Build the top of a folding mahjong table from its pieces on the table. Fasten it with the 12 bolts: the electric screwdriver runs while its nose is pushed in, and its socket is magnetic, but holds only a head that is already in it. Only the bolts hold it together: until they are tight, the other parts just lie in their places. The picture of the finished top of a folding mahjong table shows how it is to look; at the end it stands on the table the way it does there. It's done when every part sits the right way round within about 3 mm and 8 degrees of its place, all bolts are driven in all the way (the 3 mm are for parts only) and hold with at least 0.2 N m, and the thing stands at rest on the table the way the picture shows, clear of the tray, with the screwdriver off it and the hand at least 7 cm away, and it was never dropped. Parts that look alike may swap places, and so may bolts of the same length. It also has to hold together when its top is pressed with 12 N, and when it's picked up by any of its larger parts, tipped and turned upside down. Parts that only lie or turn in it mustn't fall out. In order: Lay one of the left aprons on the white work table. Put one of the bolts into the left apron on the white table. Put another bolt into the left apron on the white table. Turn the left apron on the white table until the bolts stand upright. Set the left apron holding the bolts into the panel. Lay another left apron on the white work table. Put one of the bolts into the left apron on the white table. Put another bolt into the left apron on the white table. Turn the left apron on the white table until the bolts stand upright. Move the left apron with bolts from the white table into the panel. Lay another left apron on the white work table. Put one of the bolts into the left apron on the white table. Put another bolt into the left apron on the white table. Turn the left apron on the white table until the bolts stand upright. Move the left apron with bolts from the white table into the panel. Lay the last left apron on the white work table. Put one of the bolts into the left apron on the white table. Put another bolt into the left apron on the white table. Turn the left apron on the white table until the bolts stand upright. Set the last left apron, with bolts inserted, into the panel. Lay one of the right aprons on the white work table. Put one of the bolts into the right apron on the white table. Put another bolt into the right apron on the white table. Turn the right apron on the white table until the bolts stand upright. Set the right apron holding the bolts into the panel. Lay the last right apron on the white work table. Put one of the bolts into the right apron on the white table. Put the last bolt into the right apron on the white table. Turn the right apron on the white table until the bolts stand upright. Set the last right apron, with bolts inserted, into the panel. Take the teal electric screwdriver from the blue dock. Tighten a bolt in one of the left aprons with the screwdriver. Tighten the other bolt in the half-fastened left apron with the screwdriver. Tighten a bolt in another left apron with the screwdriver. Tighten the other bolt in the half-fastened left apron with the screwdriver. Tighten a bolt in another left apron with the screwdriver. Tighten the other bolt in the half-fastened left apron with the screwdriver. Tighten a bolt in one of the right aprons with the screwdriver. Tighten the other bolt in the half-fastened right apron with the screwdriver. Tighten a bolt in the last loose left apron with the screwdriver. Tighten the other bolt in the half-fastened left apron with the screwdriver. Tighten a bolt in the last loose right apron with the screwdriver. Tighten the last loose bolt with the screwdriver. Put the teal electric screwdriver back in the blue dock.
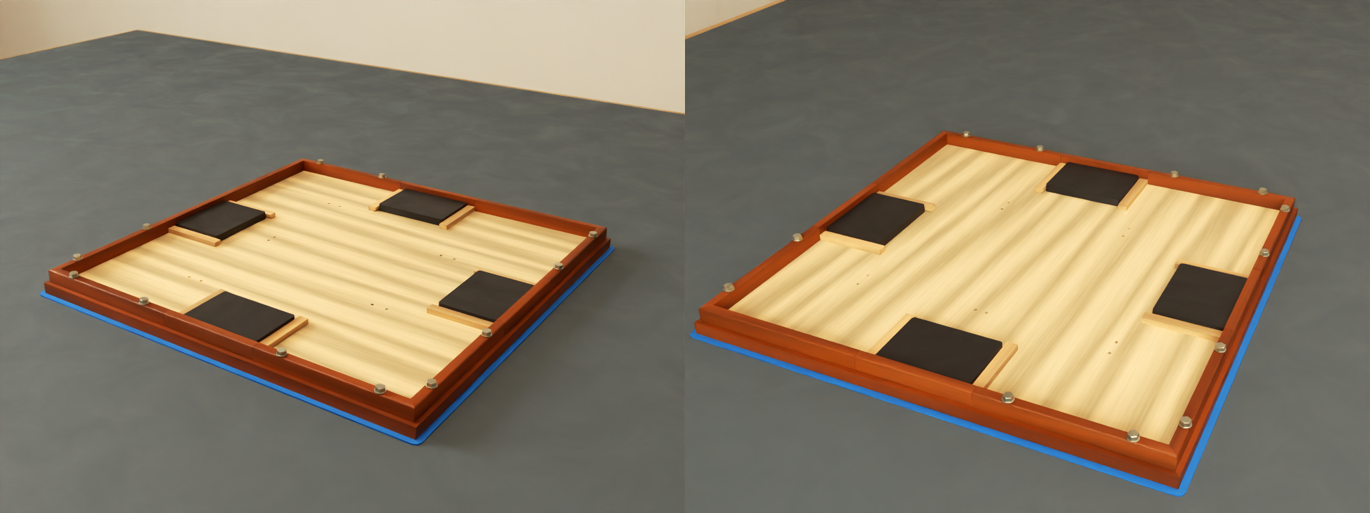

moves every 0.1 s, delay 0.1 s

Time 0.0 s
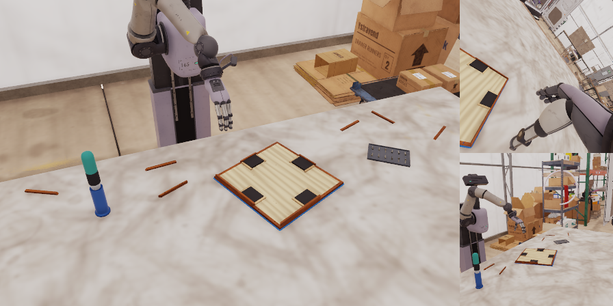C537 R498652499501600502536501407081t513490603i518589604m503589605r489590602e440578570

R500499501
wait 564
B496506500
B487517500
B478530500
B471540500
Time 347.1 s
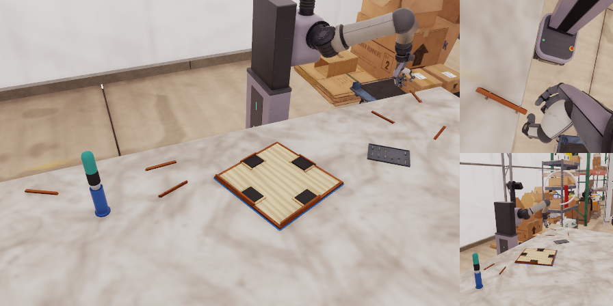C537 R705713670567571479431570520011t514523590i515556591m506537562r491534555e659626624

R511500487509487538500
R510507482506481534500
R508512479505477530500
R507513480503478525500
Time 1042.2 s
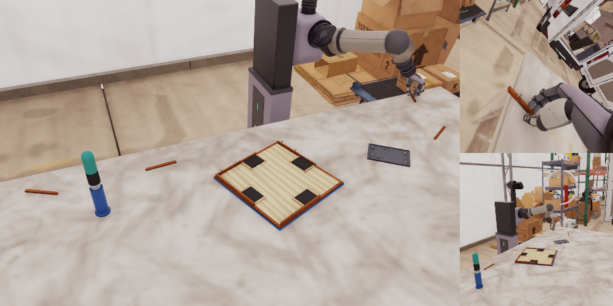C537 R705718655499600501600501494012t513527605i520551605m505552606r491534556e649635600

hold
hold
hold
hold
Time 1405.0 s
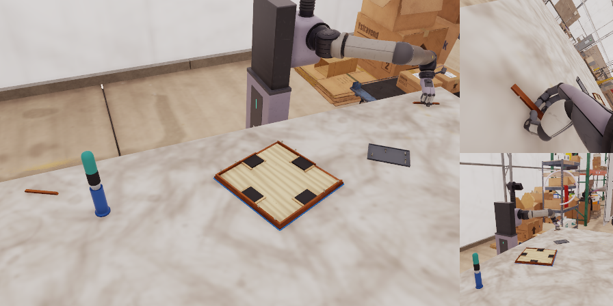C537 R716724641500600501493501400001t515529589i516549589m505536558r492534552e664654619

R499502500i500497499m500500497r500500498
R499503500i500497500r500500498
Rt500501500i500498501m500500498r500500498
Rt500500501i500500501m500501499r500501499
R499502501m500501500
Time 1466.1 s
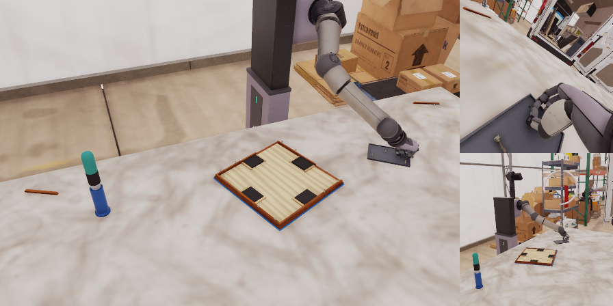C537 R663723547509596525600491496000t515534589i516545590m506538553r492536547e589648582

R500493501
R500492501
R500494501
R500496502
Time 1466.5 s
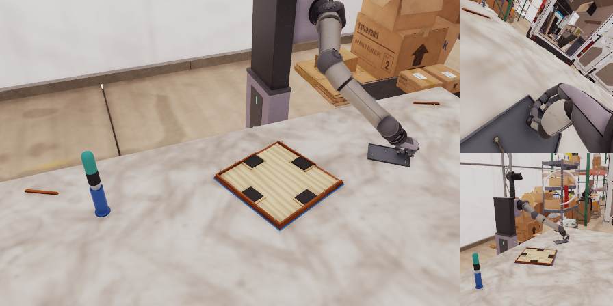C537 R663721547509596525600492496000t515534589i516545591m506538553r492536547e588646581

hold
R501498501
hold
hold
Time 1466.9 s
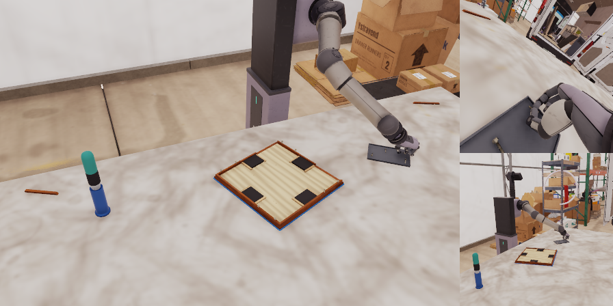C537 R663720547509596525600492496000t515534589i516545591m506538553r492536547e588645581

hold
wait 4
Rt500505498
hold
Ri501495497
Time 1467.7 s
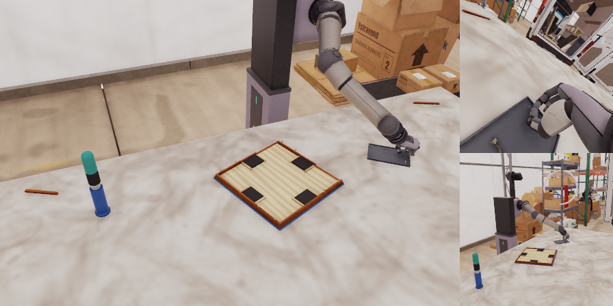C537 R663720547509596525600492496000t515534590i516545591m506538553r492536547e588645581

hold
hold
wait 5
Rt500503498i501496497e499506502
Ri501497498e496512504
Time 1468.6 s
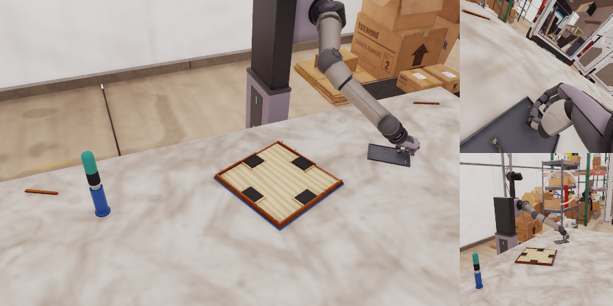C537 R663720547509596525600492496000t515534590i516545591m506538553r492536547e588645581

Rt500502499e494519506
Ri500498499m500500501r500500501e495522508
Rt500501499e496524509
R501497502m500499502r500499502e497519508
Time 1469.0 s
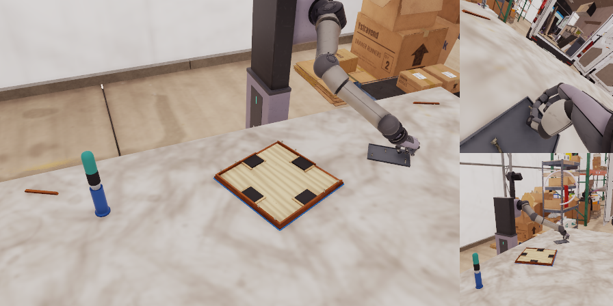C537 R663720547509596525600491496000t515534590i516545591m506538553r492536548e586650583

R501493504
R507487511t500501500i500499499m500500502
R516484523499500501500r500500501
R526483535
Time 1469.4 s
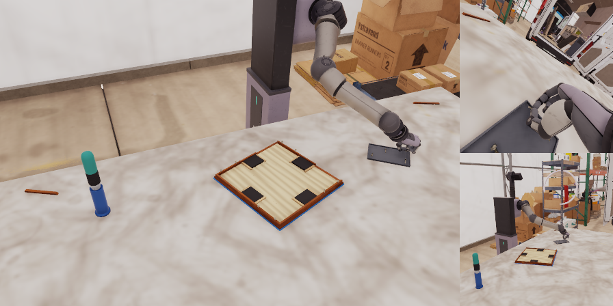C537 R665717550509597524600492496000t515534590i516545591m506537556r492535549e584653584

R533484544499500501500i500498499m500500501r500500501e499483494
R536484548498500501500
R537485550
R538484550498500501500e518474490
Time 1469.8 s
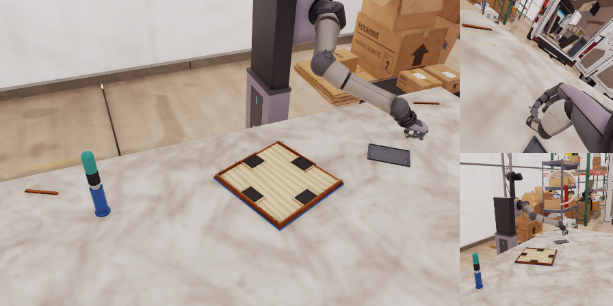C537 R674712563507597523600494496000t515534590i516545591m506537556r492535550e583648582

R538484550
R536485548498500501500
R533486545499499501500
R530488541499499501500
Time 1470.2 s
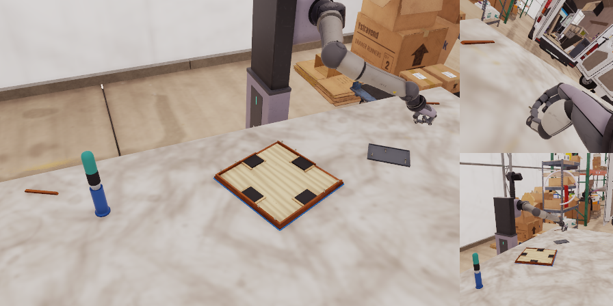C537 R688707582505598520600495496000t515534590i516545591m506537556r492535550e594636578

R528489537499500501500e527490498
R525490534m500500501
R523489531499500501500
R522490530499500501500
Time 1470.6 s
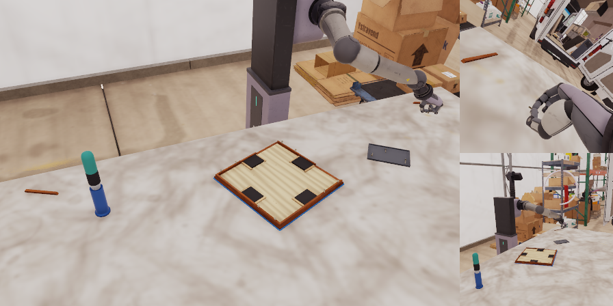C537 R697703594504598519600497496000t515534590i516545591m506537557r492535550e602633578

R523490530
R524490533499500501500t500502499
R527488536498500501500
R530487540
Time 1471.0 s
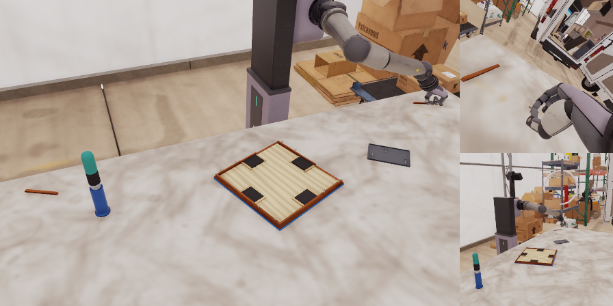C537 R705700605502598518600498497000t515534590i516545591m506537557r492535550e611633579

R533486544498500501500
R535485546498500501500
R535485547498500501500
R533486544498500501500
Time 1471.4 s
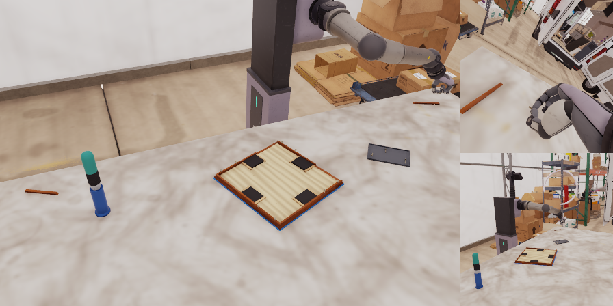C537 R714696618501599516600500497000t515534590i516545591m506537557r492535550e622632582

R529487539498500501500
R522490530
R515492521
R509495513
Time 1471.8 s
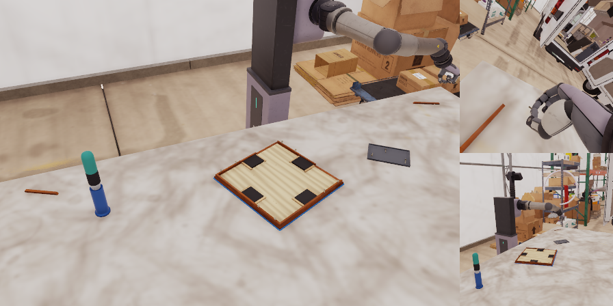C537 R724692631500599514600501497000t515534590i516545591m506537557r492535550e636630588

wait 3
R499499501
hold
R499500501
R500504501e500508500
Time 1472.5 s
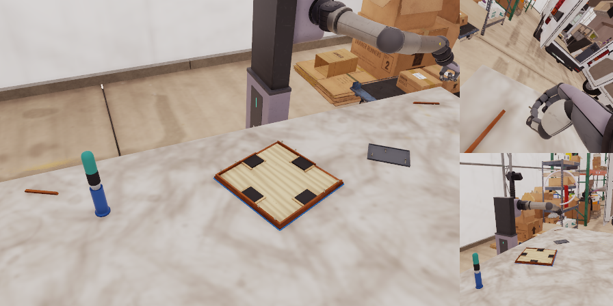C537 R726691633500599514600501497000t515534590i516545591m506537557r492535550e639629590

R500511501e500515500
R500520501e500524500
R499527501e500530500
R499534501e500536500
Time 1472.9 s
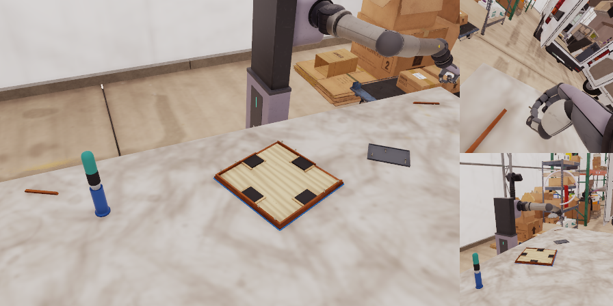C537 R726695633500599514600501497000t515534590i516545591m506537557r492535550e639633590

R499538500e500539500
R499538500e500539500
R499536500e500537500
R499530501e500532500
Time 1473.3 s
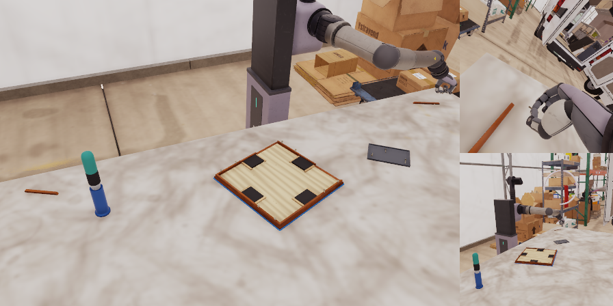C537 R726708633500599514600501497000t515534590i516545591m506537557r492535550e639646590

R500523501e501525500
R500514501
hold
hold
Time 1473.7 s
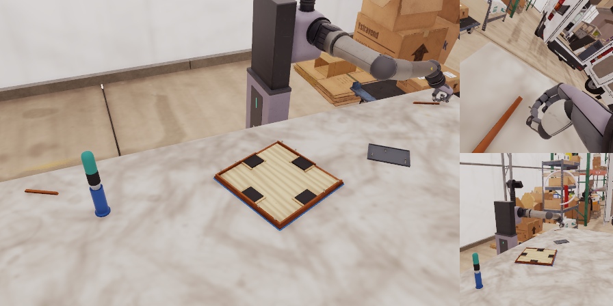C537 R726717633500599514600501497000t515534590i516545591m506537557r492535550e639655590

hold
hold
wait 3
R499501501
R499503502499500501500
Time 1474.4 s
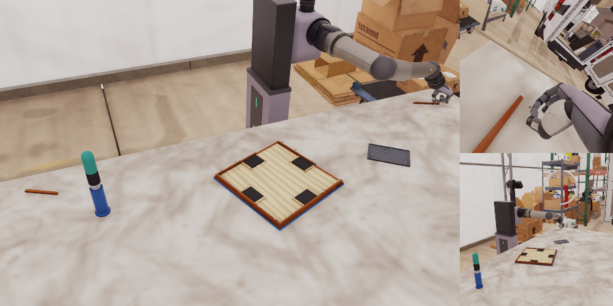C537 R726717633500599514600501497000t515534590i516545591m506537557r492535550e639656590

R499507504
R499510505
R499510504
R499507503
